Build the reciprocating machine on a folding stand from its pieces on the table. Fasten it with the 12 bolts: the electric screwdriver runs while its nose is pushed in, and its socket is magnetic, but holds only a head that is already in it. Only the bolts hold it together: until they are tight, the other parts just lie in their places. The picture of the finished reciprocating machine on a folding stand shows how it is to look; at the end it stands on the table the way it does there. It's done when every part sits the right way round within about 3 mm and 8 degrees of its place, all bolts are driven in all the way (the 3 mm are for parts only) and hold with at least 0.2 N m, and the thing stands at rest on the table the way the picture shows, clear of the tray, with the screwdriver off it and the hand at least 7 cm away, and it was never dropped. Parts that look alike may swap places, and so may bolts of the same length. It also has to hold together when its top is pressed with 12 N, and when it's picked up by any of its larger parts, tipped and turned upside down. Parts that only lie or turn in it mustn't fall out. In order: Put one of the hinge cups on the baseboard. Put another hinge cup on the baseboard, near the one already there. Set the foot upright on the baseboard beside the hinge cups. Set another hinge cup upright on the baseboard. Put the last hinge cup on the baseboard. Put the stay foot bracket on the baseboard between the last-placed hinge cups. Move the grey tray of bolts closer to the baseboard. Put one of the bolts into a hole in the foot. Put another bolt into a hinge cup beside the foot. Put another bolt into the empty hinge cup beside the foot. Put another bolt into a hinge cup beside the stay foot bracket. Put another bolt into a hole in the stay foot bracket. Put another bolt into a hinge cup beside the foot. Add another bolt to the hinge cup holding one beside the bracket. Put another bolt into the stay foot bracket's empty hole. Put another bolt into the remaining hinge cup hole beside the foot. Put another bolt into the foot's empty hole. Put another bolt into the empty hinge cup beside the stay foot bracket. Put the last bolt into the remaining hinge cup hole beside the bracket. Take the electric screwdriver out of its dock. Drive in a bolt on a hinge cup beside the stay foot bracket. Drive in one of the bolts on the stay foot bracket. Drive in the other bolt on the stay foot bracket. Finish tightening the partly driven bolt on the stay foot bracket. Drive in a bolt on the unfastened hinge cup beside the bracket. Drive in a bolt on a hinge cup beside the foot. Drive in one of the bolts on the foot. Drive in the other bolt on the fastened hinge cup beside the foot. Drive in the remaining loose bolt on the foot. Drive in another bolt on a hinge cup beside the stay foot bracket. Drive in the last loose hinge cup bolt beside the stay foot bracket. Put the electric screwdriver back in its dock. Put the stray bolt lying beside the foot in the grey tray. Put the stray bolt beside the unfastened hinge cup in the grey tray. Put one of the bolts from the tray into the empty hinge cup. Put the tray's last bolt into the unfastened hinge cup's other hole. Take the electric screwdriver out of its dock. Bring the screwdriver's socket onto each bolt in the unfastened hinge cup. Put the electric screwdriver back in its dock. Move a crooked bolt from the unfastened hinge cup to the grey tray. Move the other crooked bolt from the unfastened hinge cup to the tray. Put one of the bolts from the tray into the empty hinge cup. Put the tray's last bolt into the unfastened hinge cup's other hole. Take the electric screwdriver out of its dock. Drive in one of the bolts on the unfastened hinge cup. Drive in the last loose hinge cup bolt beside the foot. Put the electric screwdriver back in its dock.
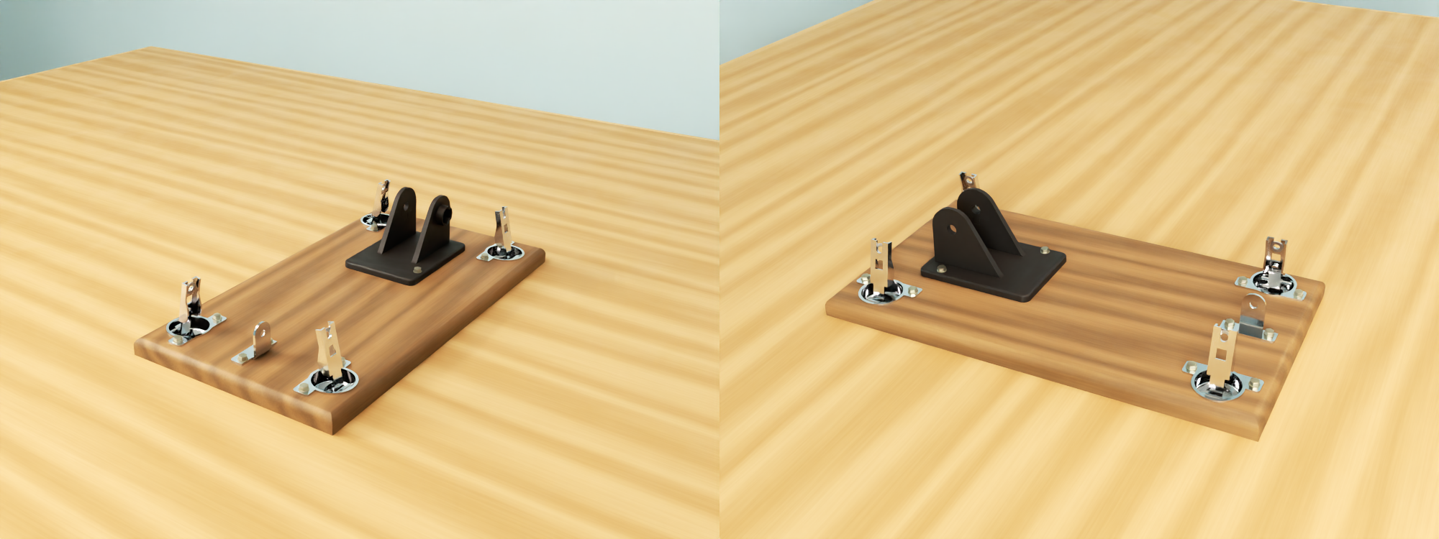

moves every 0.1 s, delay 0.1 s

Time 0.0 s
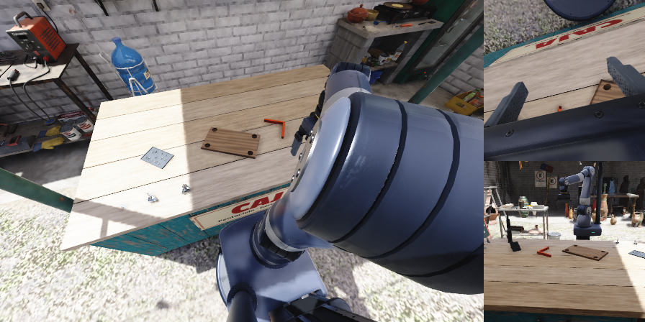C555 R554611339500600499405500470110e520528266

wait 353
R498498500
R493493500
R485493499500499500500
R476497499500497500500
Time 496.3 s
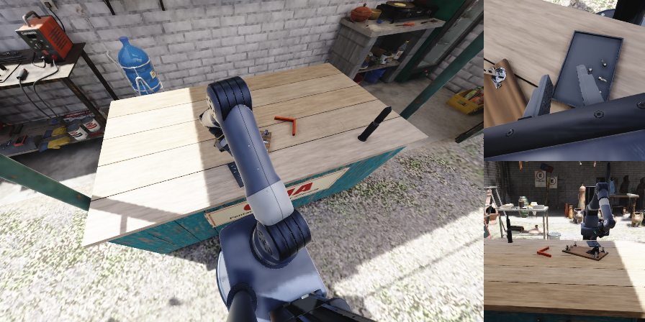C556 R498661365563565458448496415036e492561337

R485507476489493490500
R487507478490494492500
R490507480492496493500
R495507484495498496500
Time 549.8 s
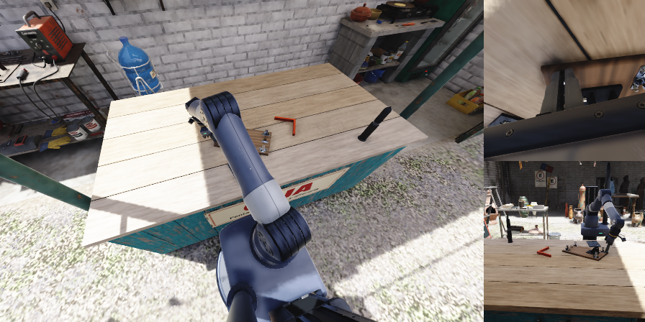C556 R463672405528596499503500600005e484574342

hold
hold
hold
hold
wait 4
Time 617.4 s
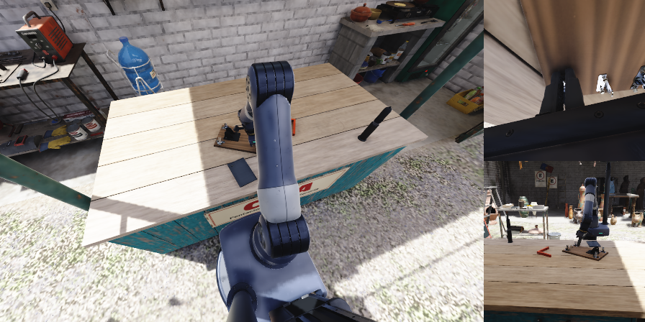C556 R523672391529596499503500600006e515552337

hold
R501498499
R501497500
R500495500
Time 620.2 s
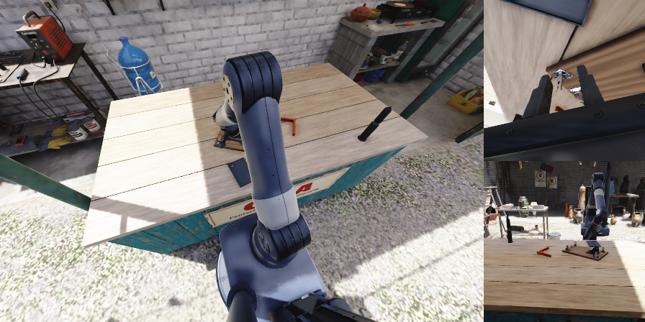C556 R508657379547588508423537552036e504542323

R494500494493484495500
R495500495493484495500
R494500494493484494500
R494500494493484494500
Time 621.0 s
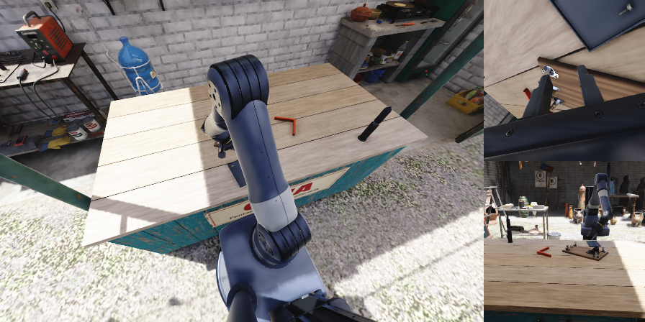C556 R502658375556582516417556500036e497543320

R494500494493485494500
R494500494493484494500
R495500495493484493500
R495501495492485493500
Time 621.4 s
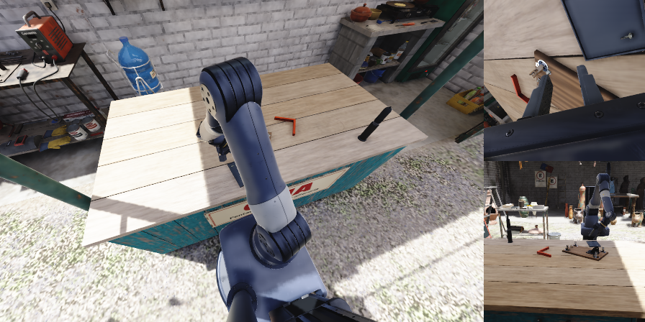C556 R500658372559578520426562475036e494543319

R495501495492485493500
R495501495492485493500
R495501495492485493500
R495501495492485493500
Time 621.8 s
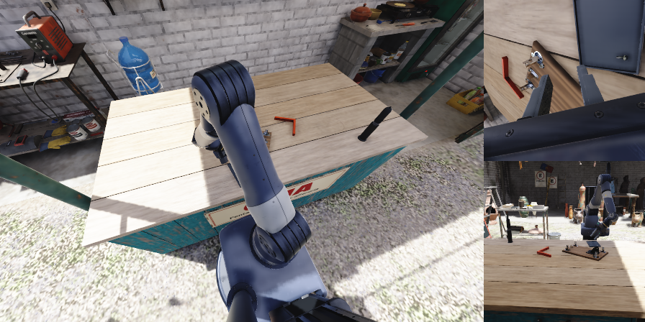C556 R497659370562574525442565451036e490544318

R495501495493485492500
R495501495493486492500
R495501494492486492500
R495501494492485492500
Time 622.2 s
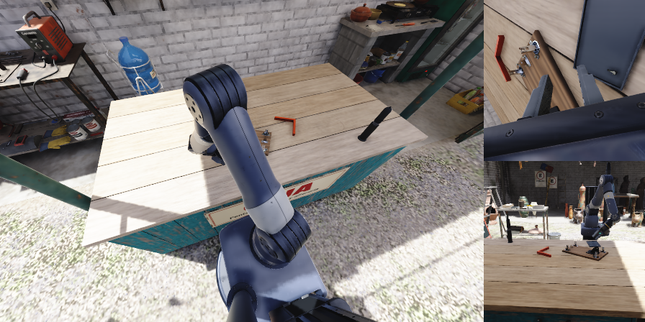C556 R495659368564570531462564433036e487546317

R495501495492485492500
R495501495492486491500
R495502495492486491500
R495502495492486491500
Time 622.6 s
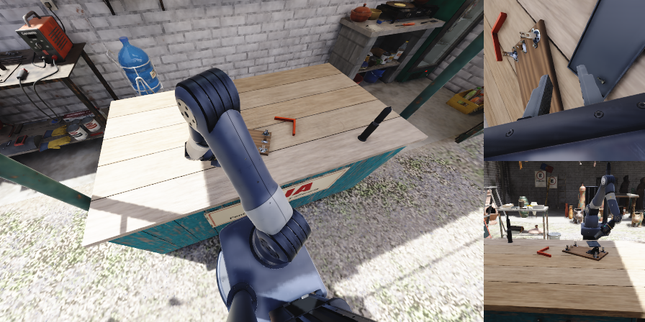C556 R492660366566566536487557419036e483547315

R496501495492486491500
R495502495492486491500
R495502495492487491500
R495502495492487490500
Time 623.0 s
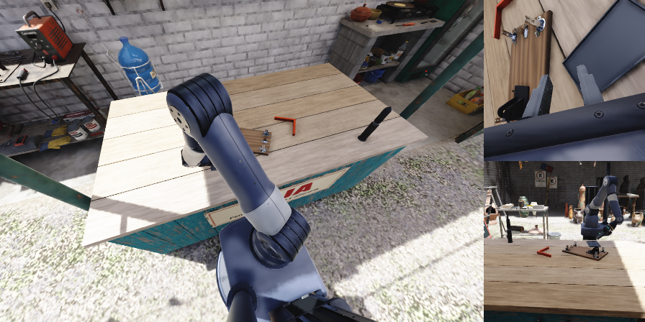C556 R490661364566562543513547413036e479548314

R495502495492486490500
R495502495492486490500
R495502495493487490500
R495503495493487490500
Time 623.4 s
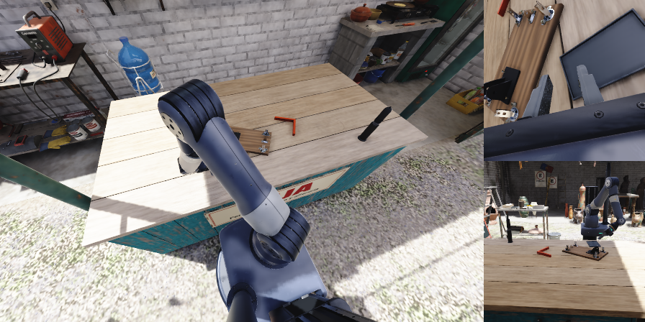C556 R487662362566557549537532413036e476550312

R496503495492487490500
R496504495492488490500
R496504496494489490500
R497504497495491491500
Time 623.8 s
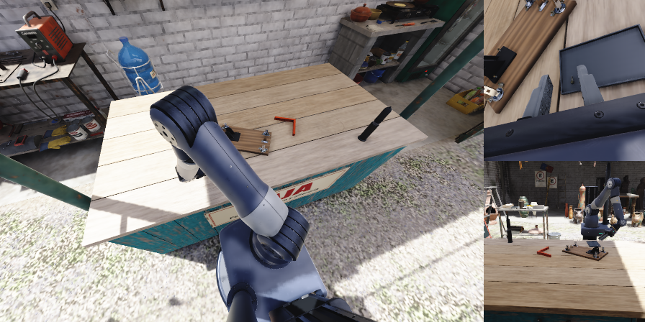C556 R485663360564553555557514419036e472552311

R497504497495492493500
R499505499496495495500
R501506500498498497500
R501505500
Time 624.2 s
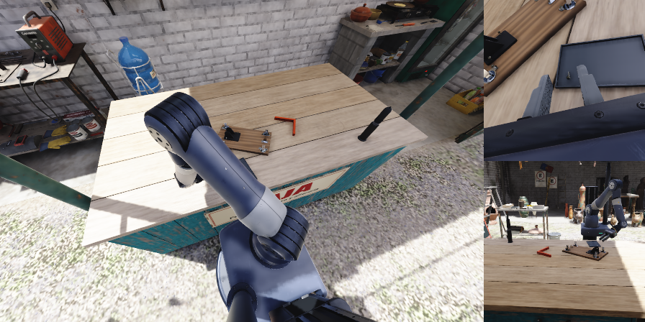C556 R483665359564550558567502426036e468555310

R501502500
R501500500500500500500
hold
hold
hold
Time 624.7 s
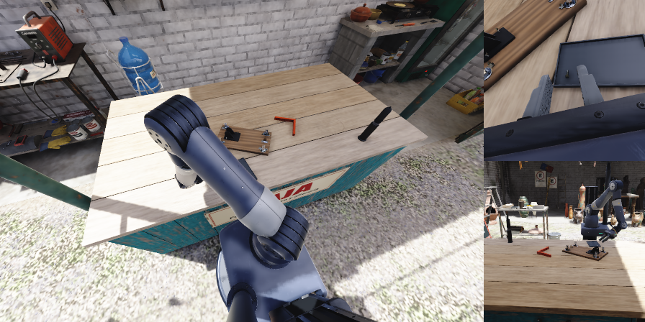C556 R483667359564550558567500426036e467557311

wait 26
R502500501500501500477
R505503504500504500500
R508506507500507500500
R508507507500508500500
R507508505500508500500
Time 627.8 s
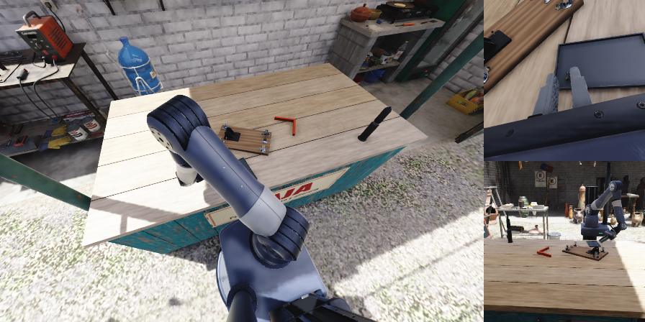C556 R485668361567550555563500422014e467558313

R506507504500508500500
R505507503500507500500
R503506502500505501500
R503505501500503501500
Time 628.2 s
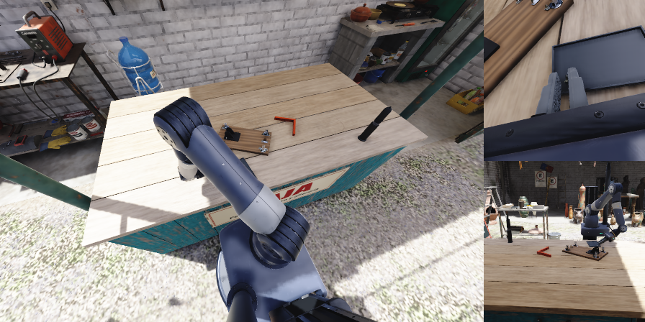C556 R487672363573550546553500415013e467563318

R502504500500501500500
R501504500
R501503500
hold
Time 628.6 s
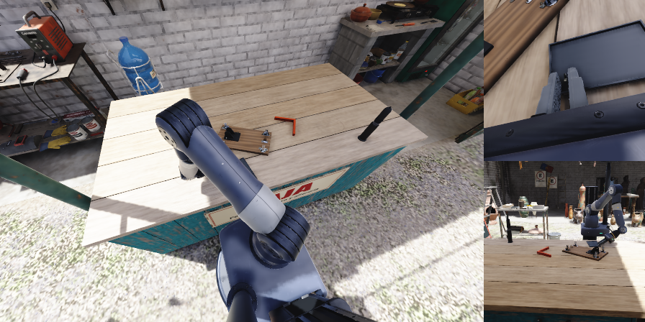C556 R488674363575550544551500414013e466565319

R501501499
R501501499500500500487
hold
hold
